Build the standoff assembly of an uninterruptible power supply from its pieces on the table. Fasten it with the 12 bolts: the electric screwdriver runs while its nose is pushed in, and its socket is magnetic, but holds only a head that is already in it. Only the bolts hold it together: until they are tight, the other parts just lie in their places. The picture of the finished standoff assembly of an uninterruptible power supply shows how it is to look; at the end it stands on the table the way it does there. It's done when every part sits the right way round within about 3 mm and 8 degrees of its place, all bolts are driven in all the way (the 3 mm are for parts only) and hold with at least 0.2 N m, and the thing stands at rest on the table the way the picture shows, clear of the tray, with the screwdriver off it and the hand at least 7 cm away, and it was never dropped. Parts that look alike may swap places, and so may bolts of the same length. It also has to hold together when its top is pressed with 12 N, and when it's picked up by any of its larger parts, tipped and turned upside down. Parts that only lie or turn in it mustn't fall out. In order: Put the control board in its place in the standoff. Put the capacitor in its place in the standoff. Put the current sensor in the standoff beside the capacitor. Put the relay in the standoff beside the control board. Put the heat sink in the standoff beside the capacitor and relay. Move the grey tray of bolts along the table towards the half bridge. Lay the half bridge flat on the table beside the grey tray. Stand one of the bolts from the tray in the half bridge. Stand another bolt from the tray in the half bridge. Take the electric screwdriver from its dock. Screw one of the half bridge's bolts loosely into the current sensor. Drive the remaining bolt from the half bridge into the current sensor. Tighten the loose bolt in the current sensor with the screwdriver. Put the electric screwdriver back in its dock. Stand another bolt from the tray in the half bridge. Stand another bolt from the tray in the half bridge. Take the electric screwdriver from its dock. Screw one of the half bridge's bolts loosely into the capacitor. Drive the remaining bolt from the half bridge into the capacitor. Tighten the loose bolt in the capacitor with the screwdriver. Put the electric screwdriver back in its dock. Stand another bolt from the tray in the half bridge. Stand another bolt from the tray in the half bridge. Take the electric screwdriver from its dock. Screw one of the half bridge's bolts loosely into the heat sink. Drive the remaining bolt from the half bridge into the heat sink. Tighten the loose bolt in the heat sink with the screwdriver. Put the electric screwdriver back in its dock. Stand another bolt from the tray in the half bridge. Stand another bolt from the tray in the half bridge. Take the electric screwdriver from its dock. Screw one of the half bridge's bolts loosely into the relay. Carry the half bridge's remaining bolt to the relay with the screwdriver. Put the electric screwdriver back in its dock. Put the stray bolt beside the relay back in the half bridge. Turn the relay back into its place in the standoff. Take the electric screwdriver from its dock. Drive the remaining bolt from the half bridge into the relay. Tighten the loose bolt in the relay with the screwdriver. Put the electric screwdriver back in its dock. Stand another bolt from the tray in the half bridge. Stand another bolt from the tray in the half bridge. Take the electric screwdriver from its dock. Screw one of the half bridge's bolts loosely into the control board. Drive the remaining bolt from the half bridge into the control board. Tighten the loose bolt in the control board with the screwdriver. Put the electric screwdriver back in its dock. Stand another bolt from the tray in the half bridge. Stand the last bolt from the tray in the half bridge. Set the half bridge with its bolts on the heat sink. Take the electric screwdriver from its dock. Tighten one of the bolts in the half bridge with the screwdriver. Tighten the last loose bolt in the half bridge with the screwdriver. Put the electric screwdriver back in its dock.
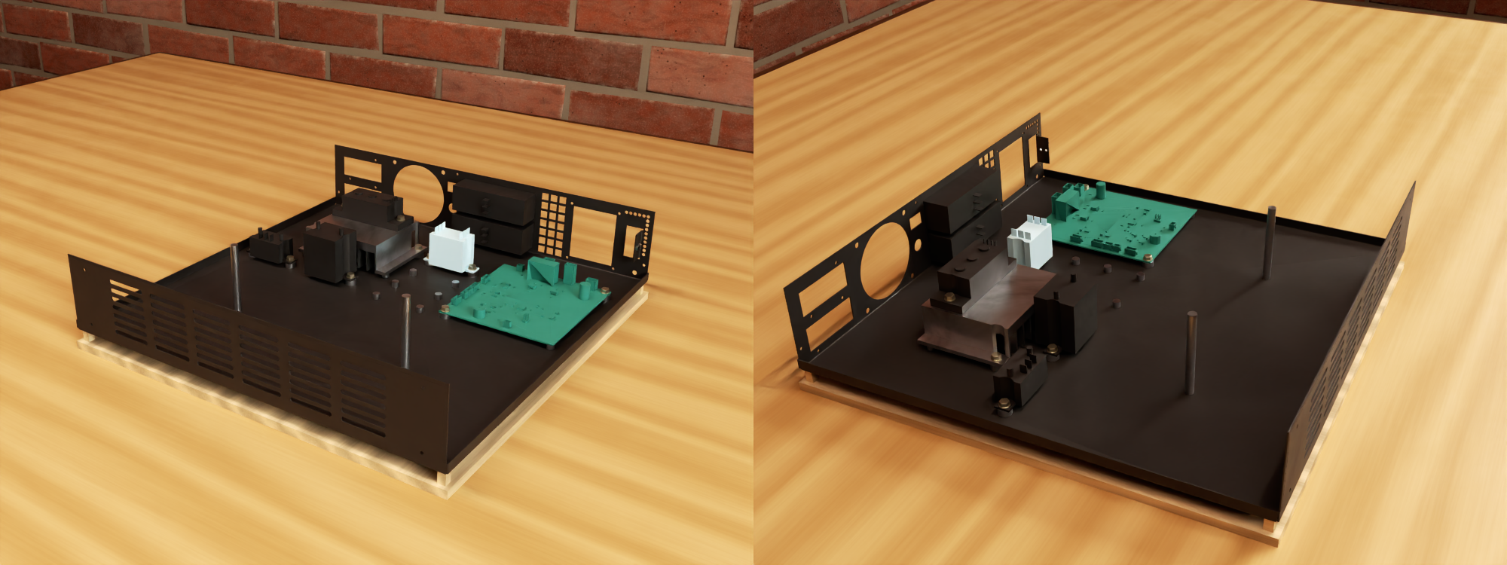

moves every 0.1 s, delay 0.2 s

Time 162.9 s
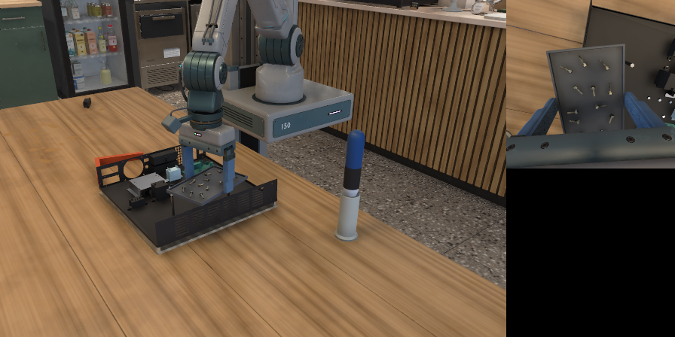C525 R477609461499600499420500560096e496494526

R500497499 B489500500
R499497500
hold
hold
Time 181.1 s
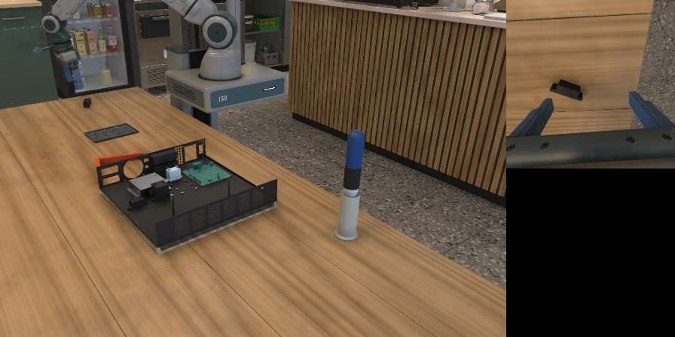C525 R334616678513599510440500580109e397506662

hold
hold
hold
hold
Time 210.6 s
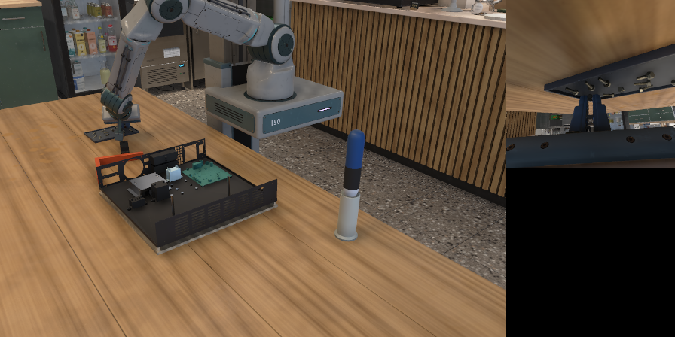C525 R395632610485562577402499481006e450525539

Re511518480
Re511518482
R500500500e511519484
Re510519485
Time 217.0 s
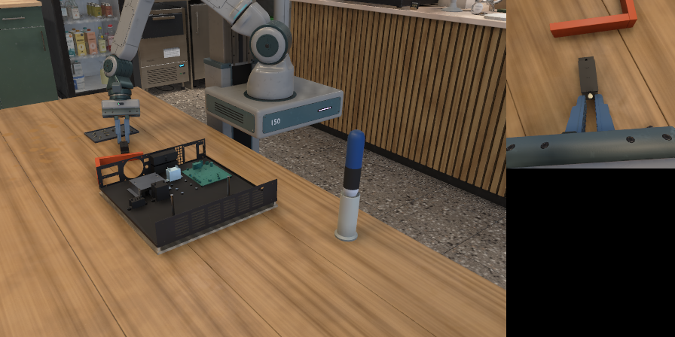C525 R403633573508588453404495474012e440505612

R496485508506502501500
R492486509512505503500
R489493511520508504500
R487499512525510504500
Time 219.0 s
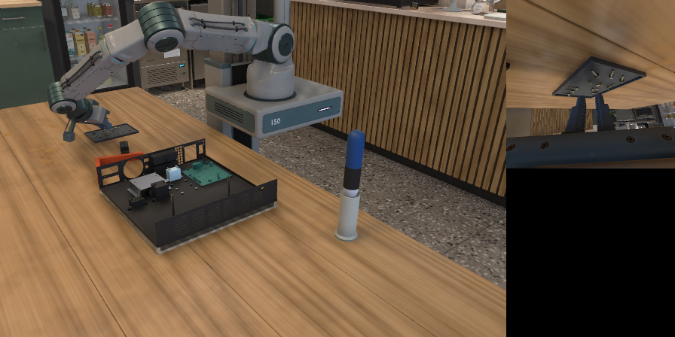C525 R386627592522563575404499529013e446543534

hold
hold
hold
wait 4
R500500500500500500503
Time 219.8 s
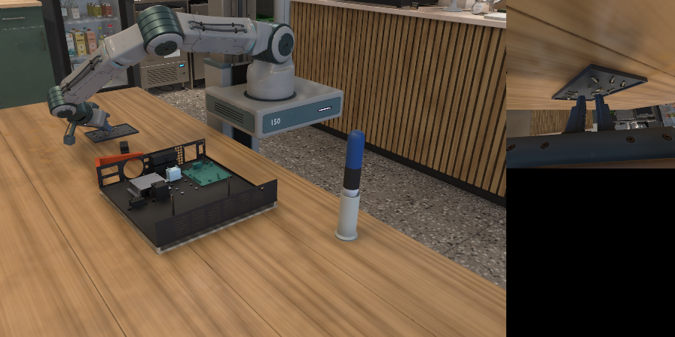C525 R386628592522562575404499529013e446544534

R500502500500501500500
R500504500500501500495
R500507501
R500507501
R500507501
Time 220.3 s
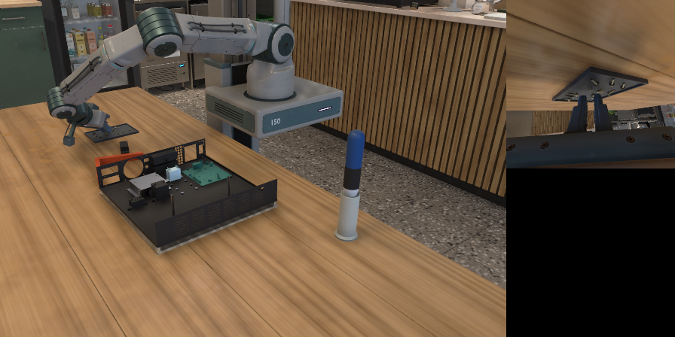C525 R385629592523562575405499530009e445545535

R500505500
R501503500
R500502500
R500501500
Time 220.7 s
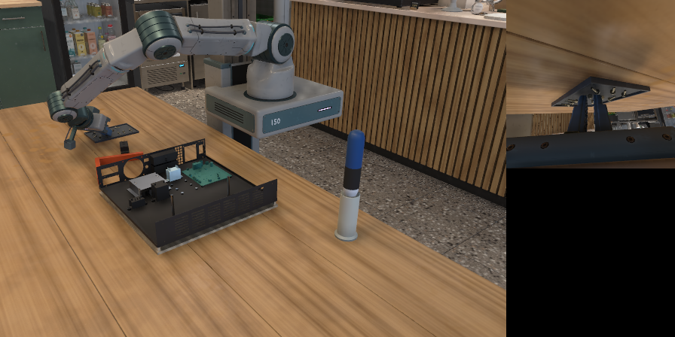C525 R385632593523562575405499530009e444547535

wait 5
R500500500
R500499500
hold
hold
R501499500500501500491
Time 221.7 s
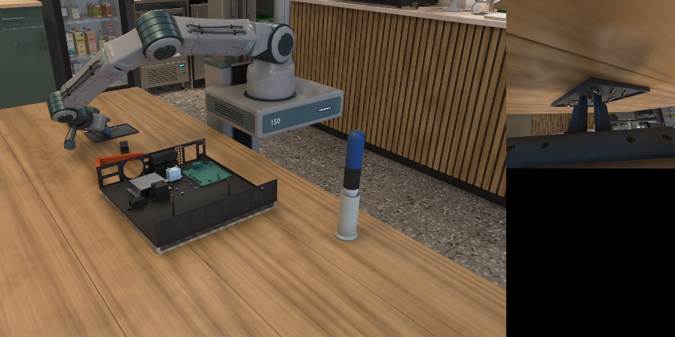C525 R385632593523562575405499530009e444547535

hold
R500500500
hold
hold
hold
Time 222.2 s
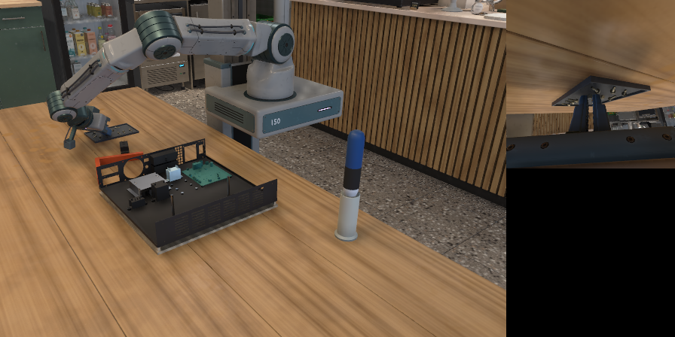C525 R386632593524562575405499531006e444547535

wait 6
R500497500
R500492500
R501486498499502501500
R504482495496507502500
R508481491493513503500
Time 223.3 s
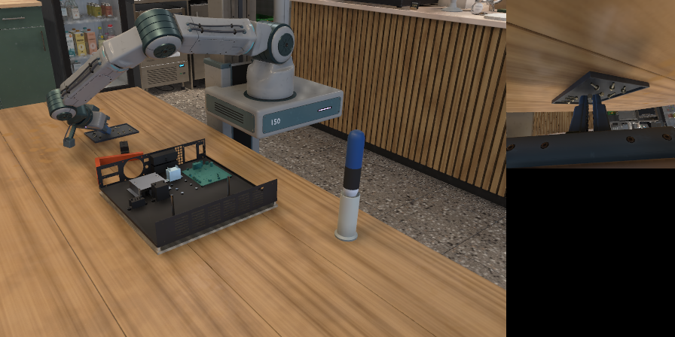C525 R386630592524562575405499531006e444546535

R511484487489521505500
R512488484488526506500
R511489483487528508500
R511491482488528509500e499477514
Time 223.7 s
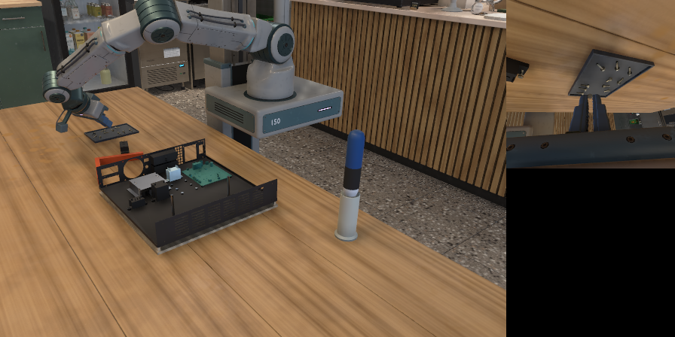C525 R389623588535572561414498551006e444537538

R511493482489528511500
R510496483490527511500
R508497483491527512500
R508499483492527513500
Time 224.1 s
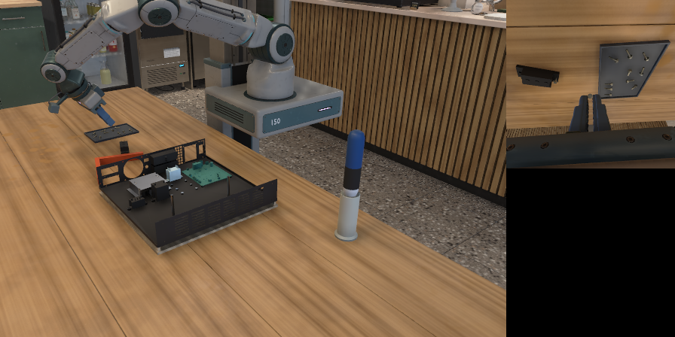C525 R393620582542583536436499577006e443528544

R508501482494527514500
R507501483495527515500e517479496
R506501484497527515500
R506500484498527515500
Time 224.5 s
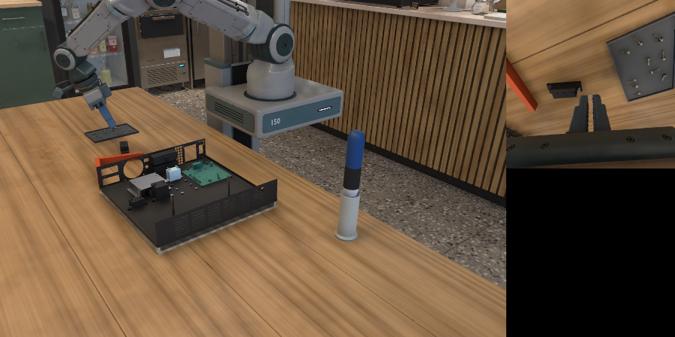C525 R397620575533594509474500597006e447518547

R506500485500527515500
R505499487501527515500
R505500487503527515500
R506500488504527514500
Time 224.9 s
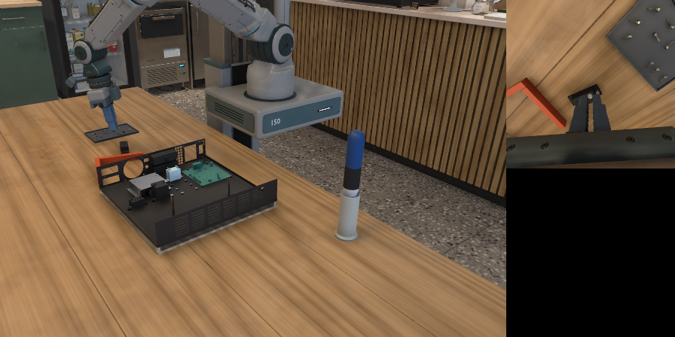C525 R400620568513599497513501599006e456510543

R506500488505527514500
R506500489507527514500
R506501490509527513500e536513464
R507502490510526512500
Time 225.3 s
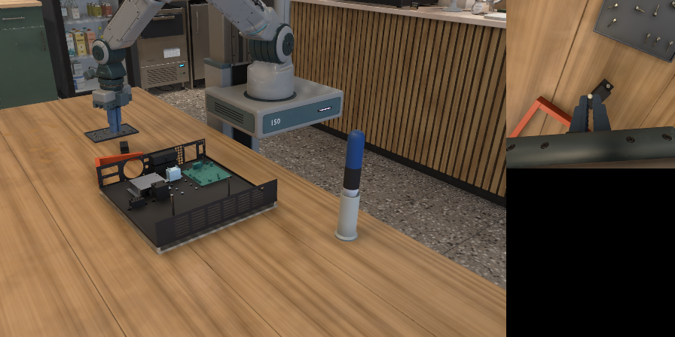C525 R402620564495600501545502589006e467506536

R507504490510526511500
R508505491511527510500
R509507491512527509500
R510508491513526508500
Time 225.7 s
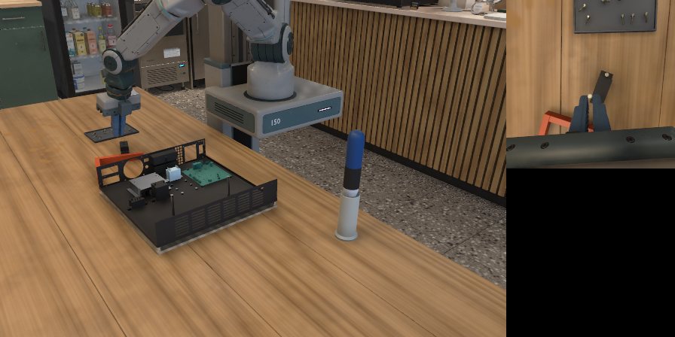C525 R405621559480596521578502563006e482513521

R509510493511522506500
R507511496508516504500e515544483
R503513499504508501500
R501512499
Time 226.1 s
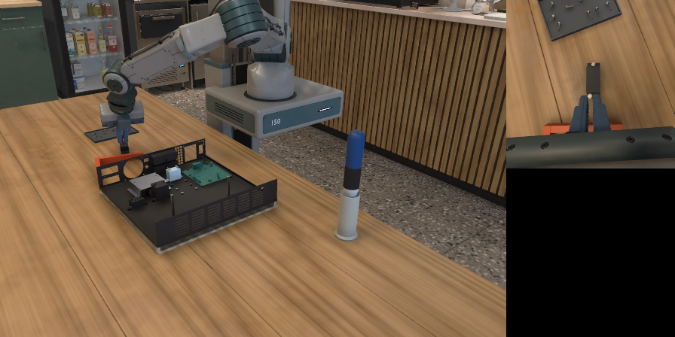C525 R409624556481589540593503537006e495534507

R500507500
R500502500500500500500
hold
hold
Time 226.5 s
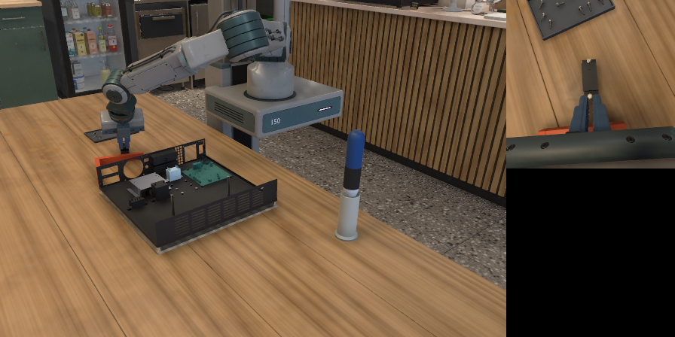C525 R410628555483588545595503530006e496542505

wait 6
R500503501500500499500
R499507502501500497500
R499509503501499496500
R499508502501499497500
R500506501
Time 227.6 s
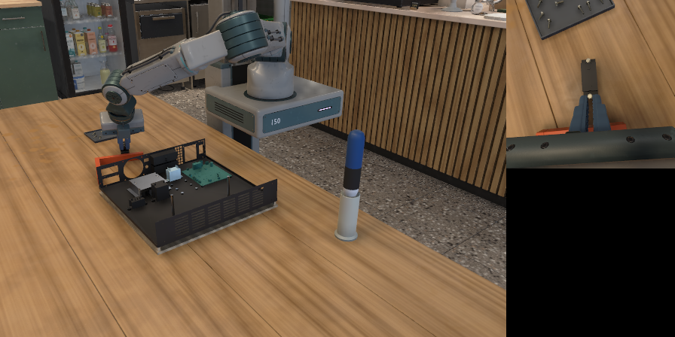C525 R409629556485588545595501530006e495543505

R500504500500500499500
R500503500
hold
hold
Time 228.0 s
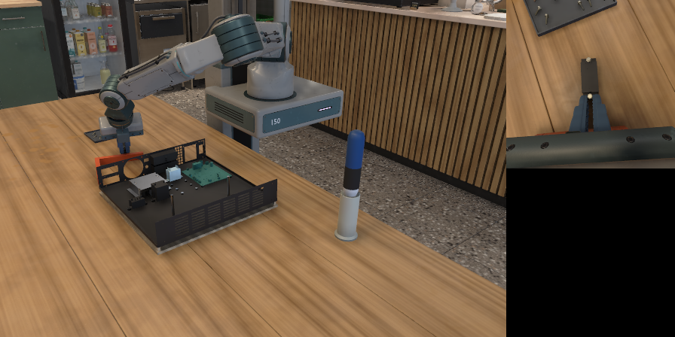C525 R409632556487588546595498531006e493544505

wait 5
R500501500
R501502499
hold
R500500500
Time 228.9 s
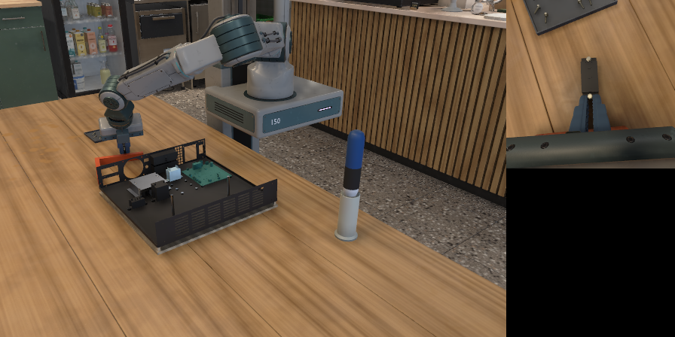C525 R409632556487588546595498531006e493545505

hold
hold
hold
hold
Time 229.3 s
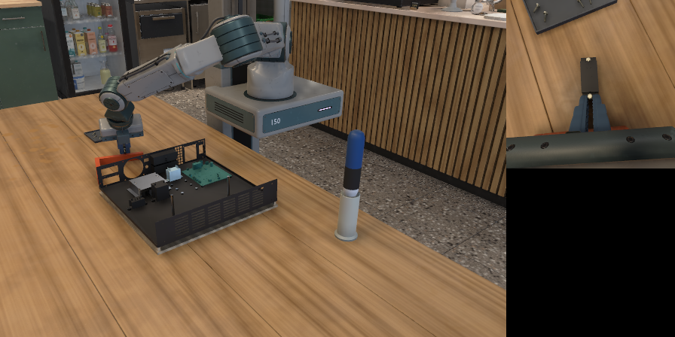C525 R409633556487588546595498531006e493545505

R500501500
hold
R501501500
hold
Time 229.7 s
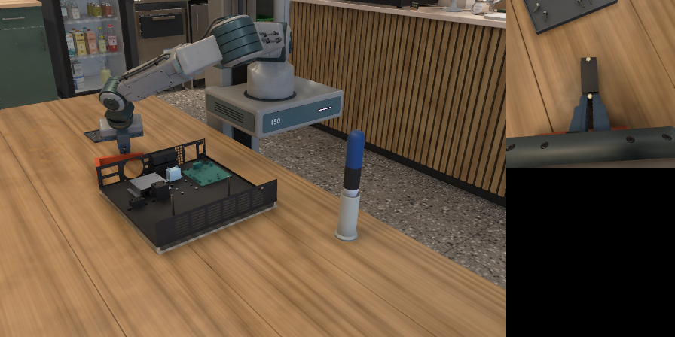C525 R409633556487588546595498531006e493545505

hold
hold
hold
hold
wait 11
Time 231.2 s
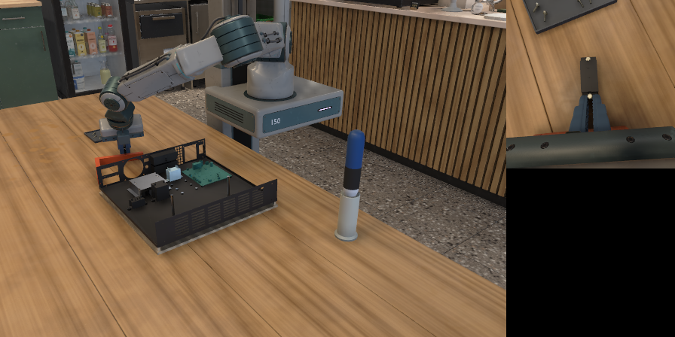C525 R409633556487588546595498531006e493545505

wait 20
R500501500500500500515
R500501500500500500506
hold
hold
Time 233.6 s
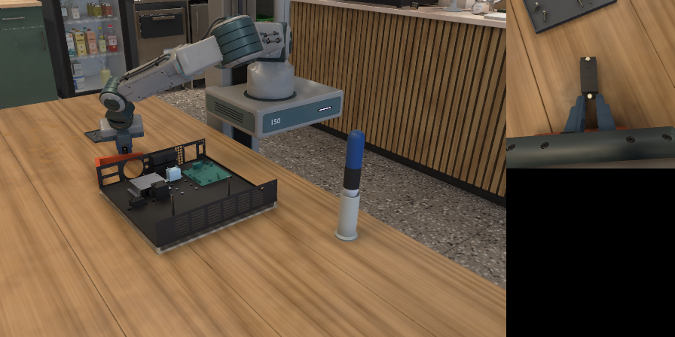C525 R409633556487588546595498531015e493545505

R500498500
R501492499
R503485496
R506475492500498500500
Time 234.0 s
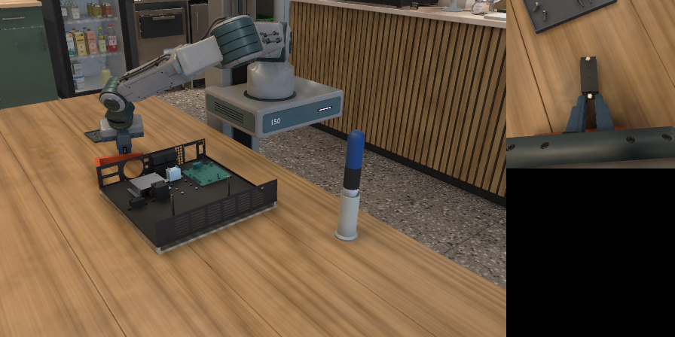C525 R409633556487588546595498531012e493545505

R511466488499495500504
R516459484498491499500
R521456481498489499507e537466505
R523454481498489499500
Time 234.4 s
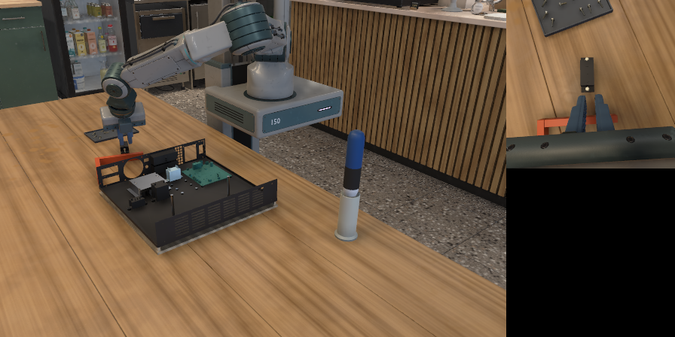C525 R413622552485588545593498535016e498538505

R524452482498488499500
R523451483498488499500
R524451482498488498505e539468517
R525451481499489498500
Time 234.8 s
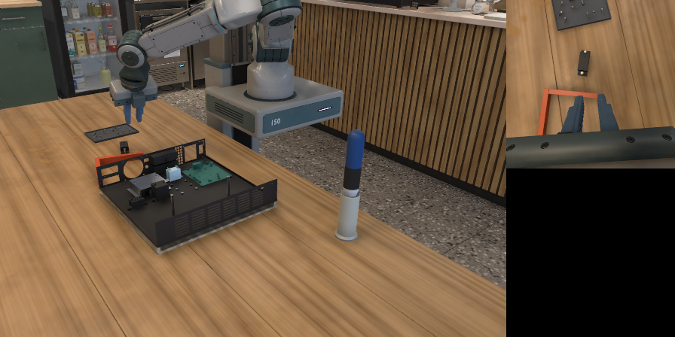C525 R422603545479590538586498551019e514523509

R525452481499488498503
R525455482498488498500
R526459481498487498500
R528465478498486498500
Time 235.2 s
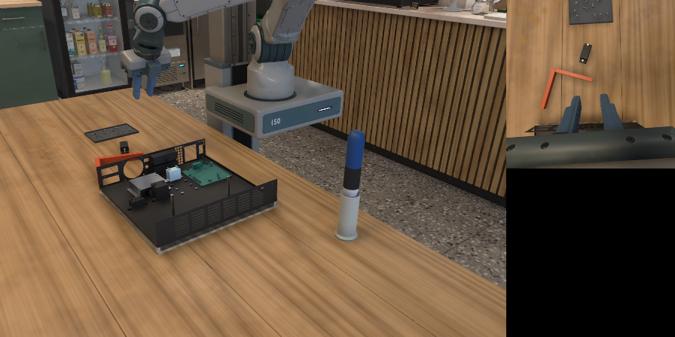C525 R431585538475591533578498563027e530510517

R533473474498484498504
R538483471498482497500e535487527
R542491468498480496500
R545497466498479496500
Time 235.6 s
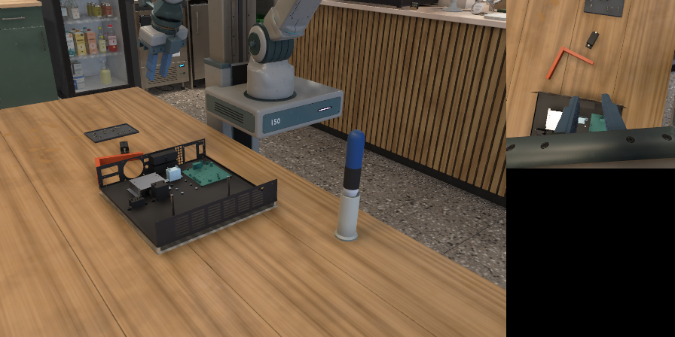C525 R444569528472593524561498579031e544500528

R547500466498478496504
R547501466498478495500e524491527
R547502465498478495500
R546502465498478495500
